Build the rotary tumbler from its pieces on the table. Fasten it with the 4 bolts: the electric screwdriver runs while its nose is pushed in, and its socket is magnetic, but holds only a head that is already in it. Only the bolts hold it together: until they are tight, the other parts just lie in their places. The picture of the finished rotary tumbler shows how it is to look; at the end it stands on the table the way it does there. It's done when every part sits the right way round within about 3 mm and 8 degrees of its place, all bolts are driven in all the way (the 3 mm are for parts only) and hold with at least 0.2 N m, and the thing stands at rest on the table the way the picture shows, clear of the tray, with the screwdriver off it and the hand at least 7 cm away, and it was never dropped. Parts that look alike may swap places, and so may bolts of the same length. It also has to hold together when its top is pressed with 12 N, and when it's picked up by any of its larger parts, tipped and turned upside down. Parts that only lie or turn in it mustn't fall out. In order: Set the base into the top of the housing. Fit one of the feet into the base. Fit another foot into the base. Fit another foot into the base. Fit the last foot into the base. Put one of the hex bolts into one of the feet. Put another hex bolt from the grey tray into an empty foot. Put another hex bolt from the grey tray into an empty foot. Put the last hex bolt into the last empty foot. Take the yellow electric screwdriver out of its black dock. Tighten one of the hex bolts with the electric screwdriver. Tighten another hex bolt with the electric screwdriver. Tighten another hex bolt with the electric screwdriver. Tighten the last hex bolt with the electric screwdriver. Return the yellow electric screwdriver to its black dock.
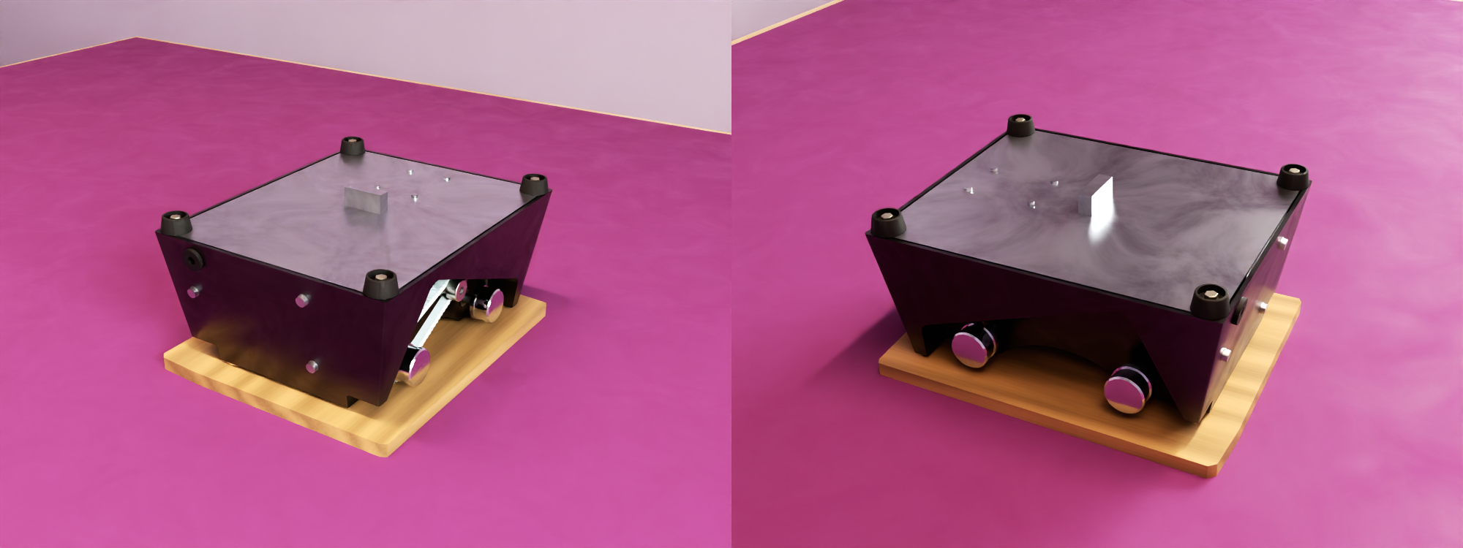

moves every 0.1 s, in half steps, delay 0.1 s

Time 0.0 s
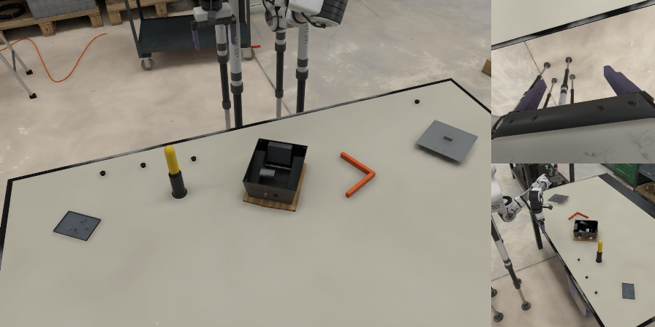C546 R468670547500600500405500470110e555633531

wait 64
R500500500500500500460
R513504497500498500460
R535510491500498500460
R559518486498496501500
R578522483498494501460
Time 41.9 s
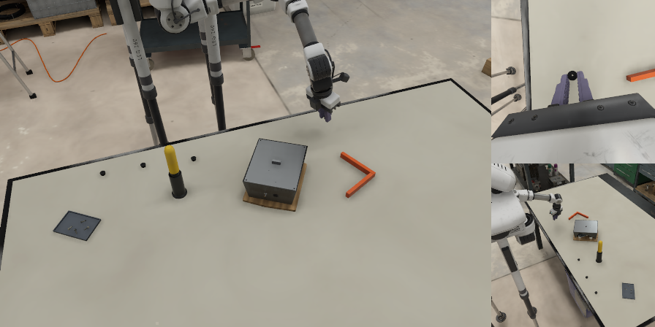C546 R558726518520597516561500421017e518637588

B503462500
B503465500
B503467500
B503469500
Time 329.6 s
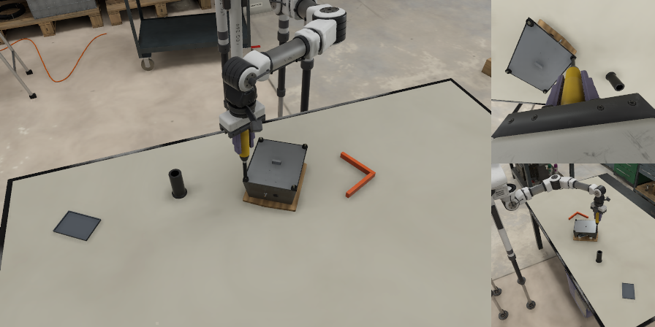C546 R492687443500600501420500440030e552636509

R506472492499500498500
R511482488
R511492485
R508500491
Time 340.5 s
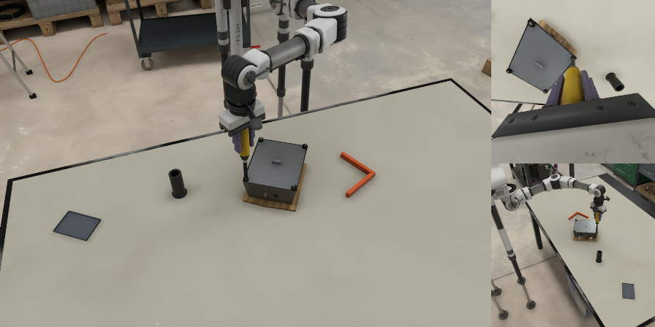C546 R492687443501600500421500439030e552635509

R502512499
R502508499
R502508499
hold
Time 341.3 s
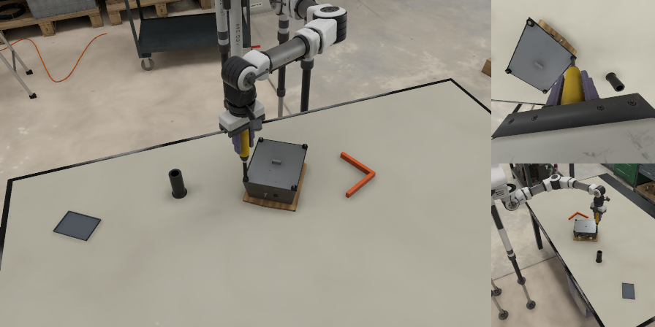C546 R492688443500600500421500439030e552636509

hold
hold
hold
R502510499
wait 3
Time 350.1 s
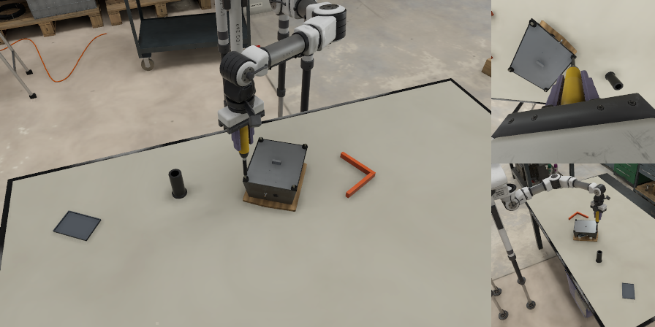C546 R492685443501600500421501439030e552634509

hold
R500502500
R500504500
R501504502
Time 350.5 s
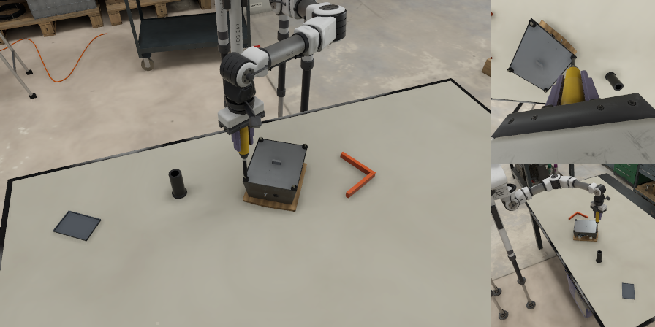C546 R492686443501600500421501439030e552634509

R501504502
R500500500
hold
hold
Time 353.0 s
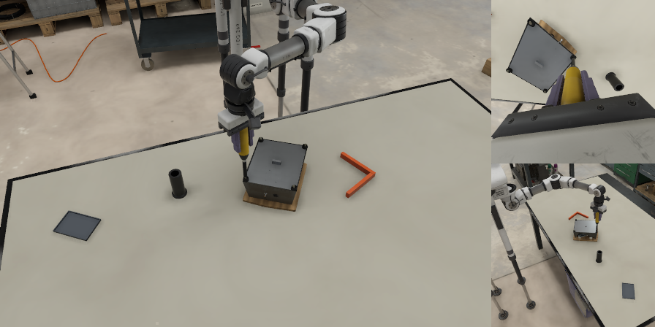C546 R491687443501600500421501439030e552635509

hold
R500502500
R500500500
hold
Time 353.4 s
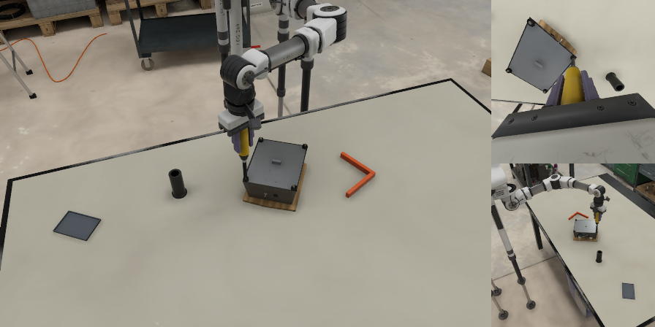C546 R491687443501600500421501439030e552635509

hold
hold
hold
hold
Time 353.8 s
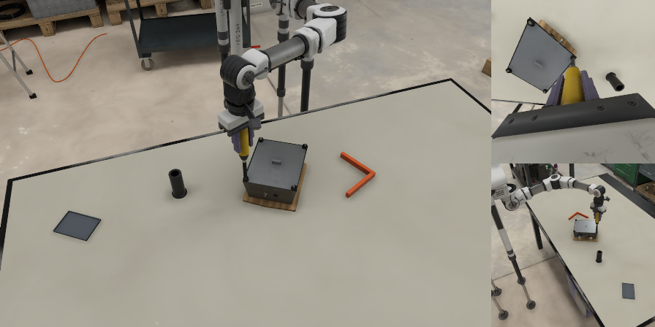C546 R491687443501600500421501439030e552635509

hold
hold
hold
hold
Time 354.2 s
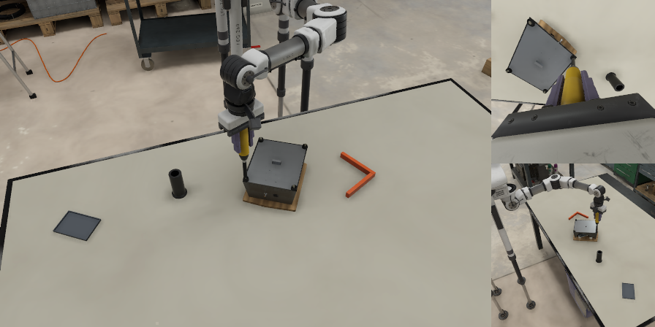C546 R491687443501600500421501439030e552635509

hold
hold
hold
R502500499
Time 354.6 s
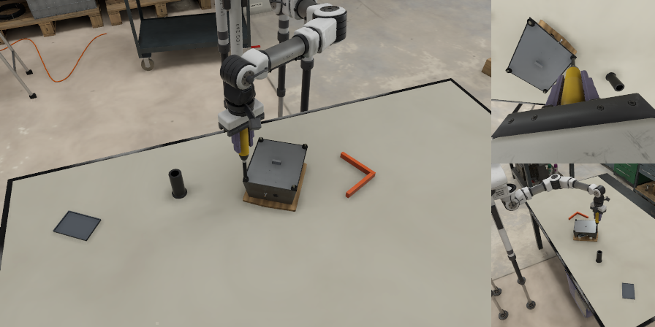C546 R491687443501600500421501439030e552635509

R503498497
R505498496
R503500497
hold
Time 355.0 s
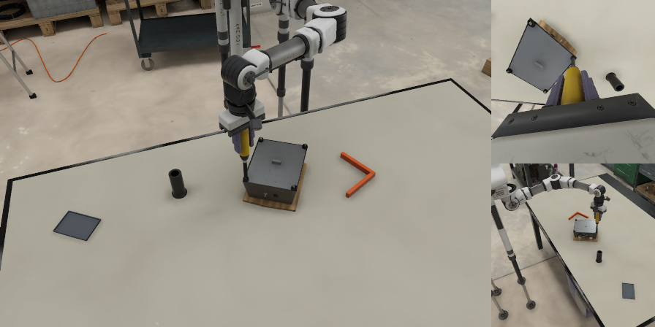C546 R492687443501600500421501439030e552635509

hold
hold
hold
hold
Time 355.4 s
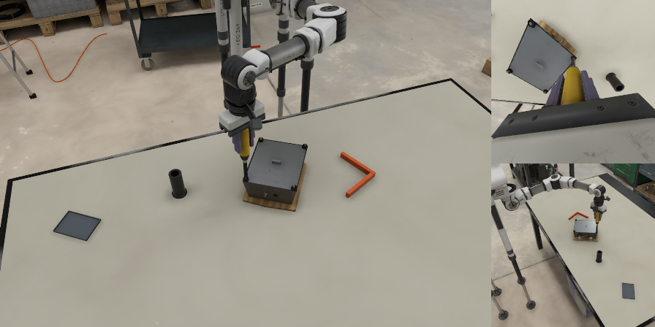C546 R492687443501600500421501439030e552635509

hold
hold
hold
hold
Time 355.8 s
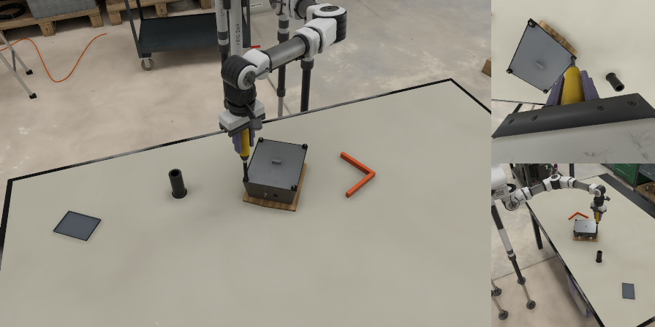C546 R492687443501600500421501439030e552635509

hold
hold
hold
R500504500
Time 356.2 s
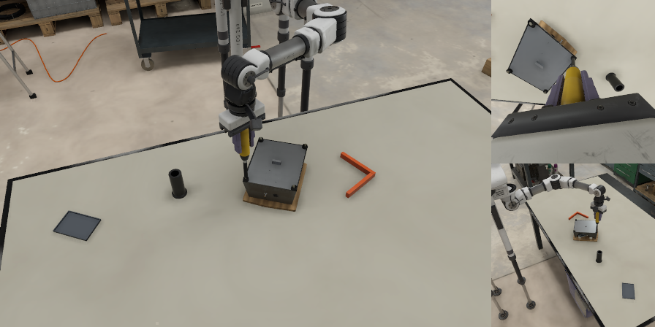C546 R492687443501600500421501439030e552635509

R500510500
R500512500
hold
hold
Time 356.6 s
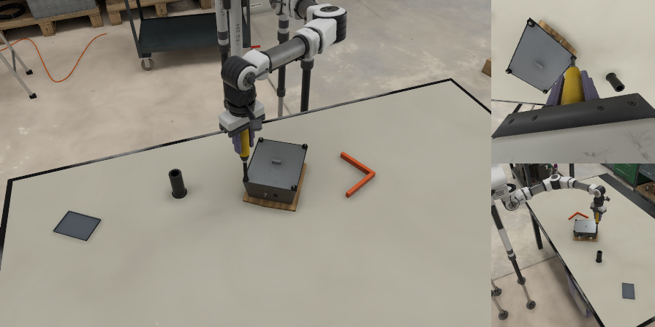C546 R492688443501600500421501439030e552636509

R502508499
hold
R502510499
hold
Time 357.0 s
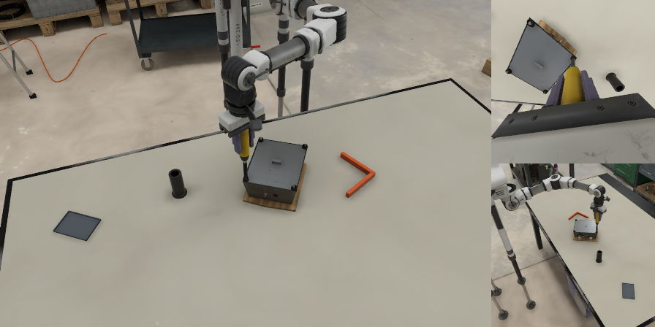C546 R492688443501600500421500439030e552636509

hold
hold
hold
R502510499
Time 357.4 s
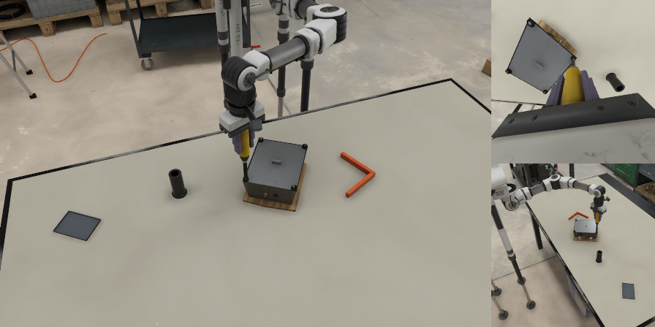C546 R492688443501600500421500439030e552636509

hold
hold
hold
hold
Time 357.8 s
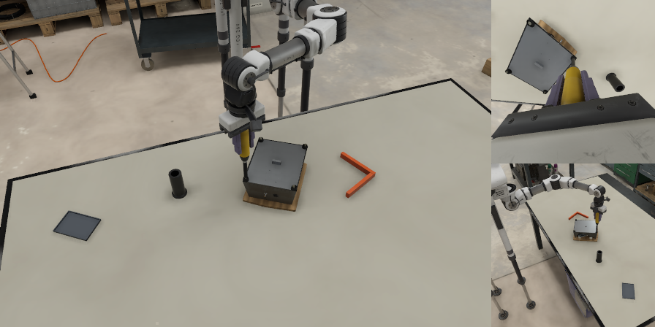C546 R492688443501600500421500439030e552636509

R502510499
hold
hold
hold
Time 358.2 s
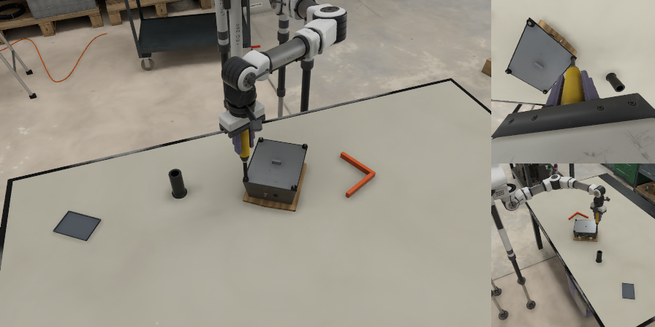C546 R492688443501600500421500439030e552636509

hold
hold
hold
R502512499
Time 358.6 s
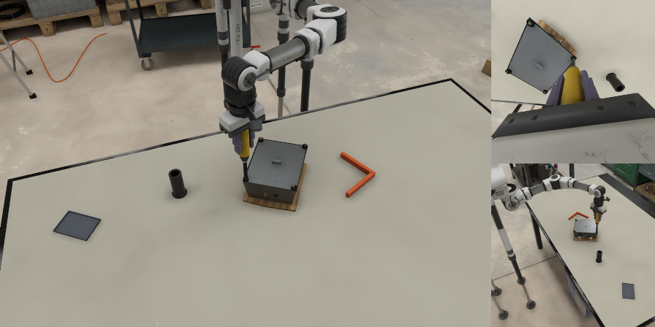C546 R492688443501600500421500439030e552636509

R502510499
hold
R502510499499500498500
hold
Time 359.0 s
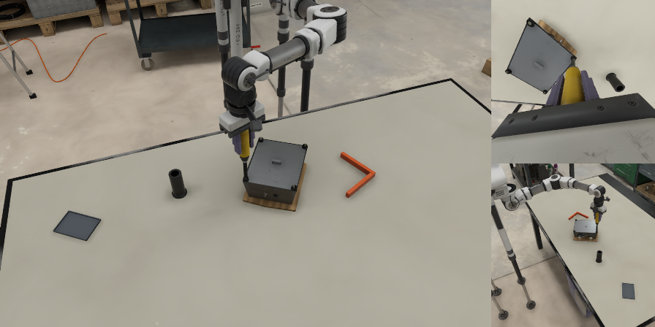C546 R492688443501600500421500439030e552636509

hold
hold
hold
hold
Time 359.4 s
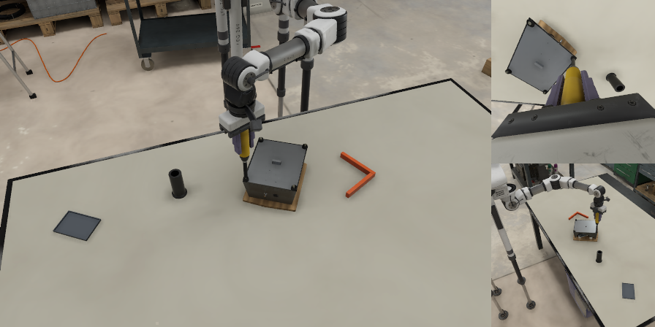C546 R492688443501600500421500439030e552636509

hold
hold
hold
hold
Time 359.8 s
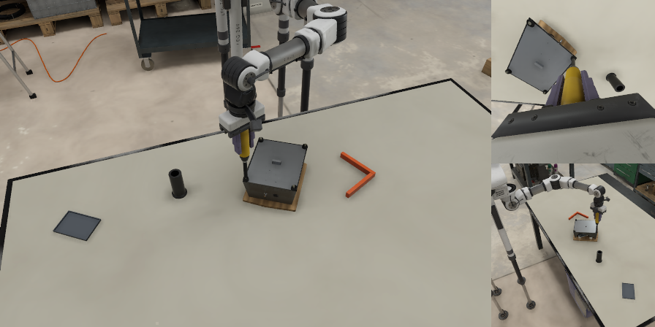C546 R492688443501600500421500439030e552636509

hold
hold
hold
hold
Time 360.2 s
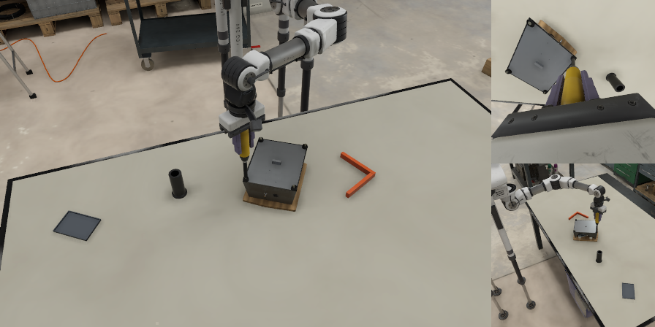C546 R492688443501600500421500439030e552636509

hold
hold
hold
hold
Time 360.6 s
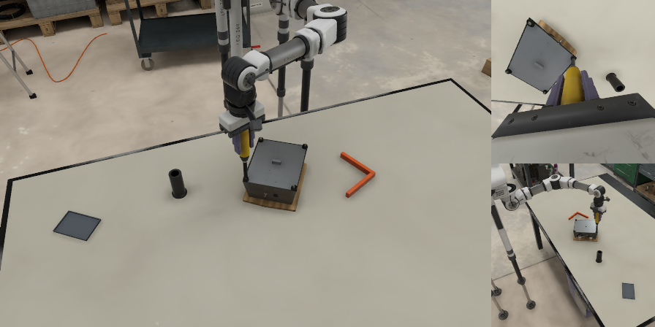C546 R492688443501600500421500439030e552636509

hold
R502502499
R500490497
R503480495
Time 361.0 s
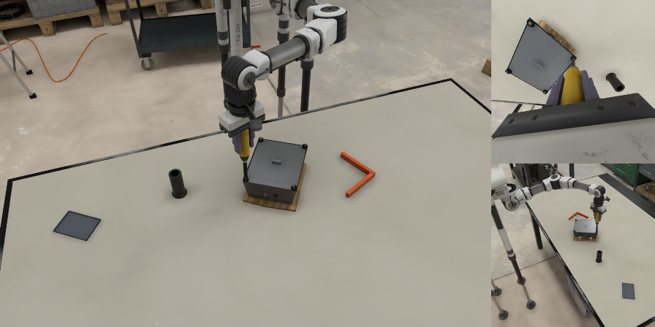C546 R492687443501600500421500439030e552636509

R506474492
R509474489
R511486485
R510498487501500502500
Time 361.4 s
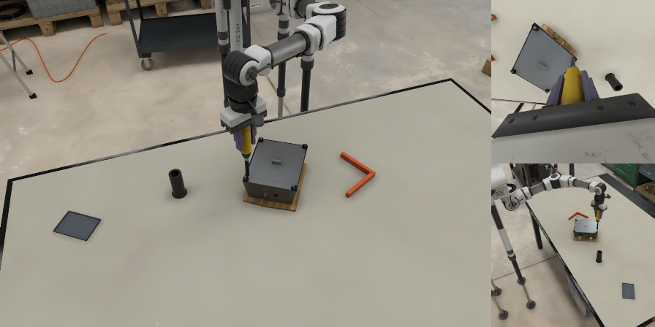C546 R493683441501600499421501439030e552634509

R506500492
hold
hold
hold
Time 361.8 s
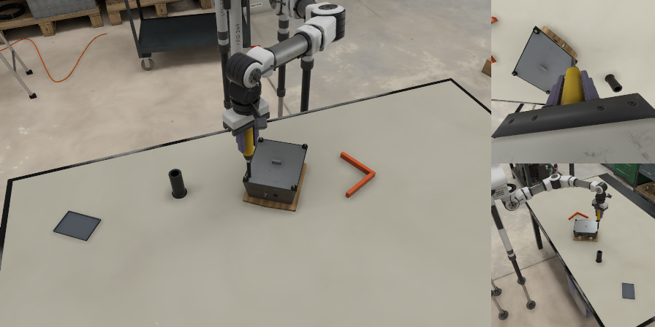C546 R495684439501600500421500439030e551634509

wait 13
R492498509
R483498523
R483498523
R490500513
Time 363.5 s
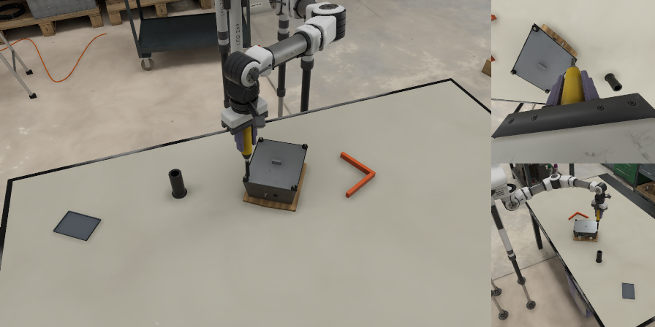C546 R493684441501600500421500439030e552634509

R497502503
R500506500
hold
hold
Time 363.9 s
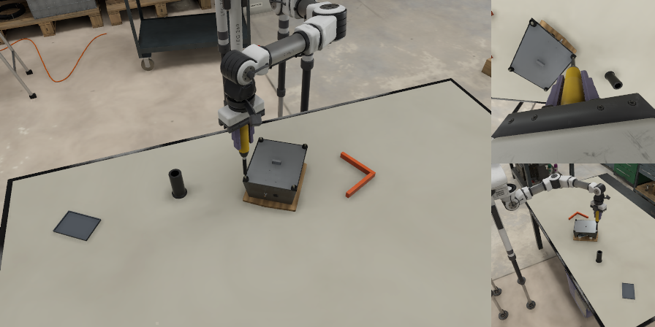C546 R492684443501600500421500439030e552634509

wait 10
R500500500
R502502499
R502504499
hold
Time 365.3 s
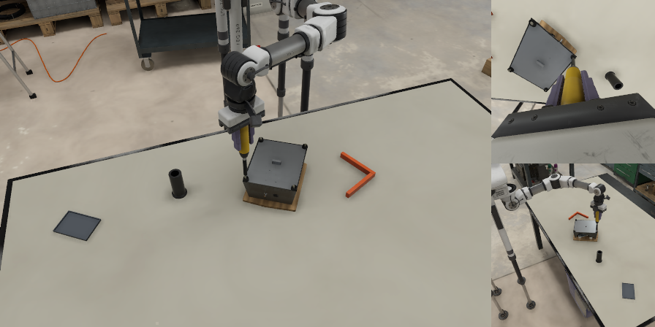C546 R492685443501600500421500439030e552634509

hold
R500502500
R500504500
R500506500
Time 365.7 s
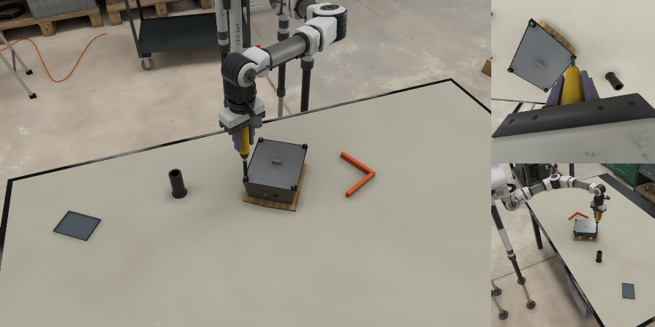C546 R492686443501600500421500439030e552635509

hold
hold
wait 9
R497498500
R496498501
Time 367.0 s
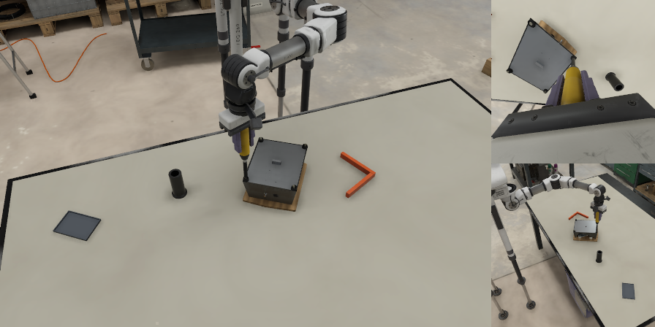C546 R492687443501600500421500439030e552635509

R496498501
R497500500
R500502500
R500504500
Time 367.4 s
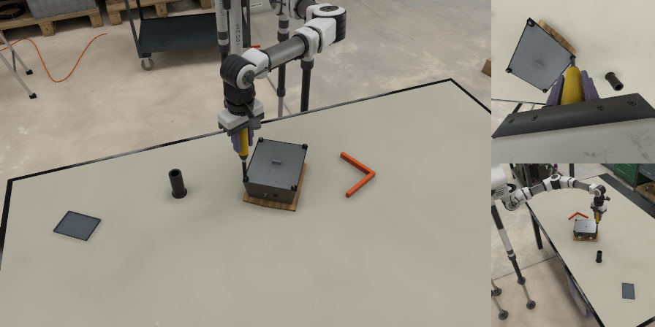C546 R491687443501600500421500439030e552635509

hold
R500502500
hold
R500500500
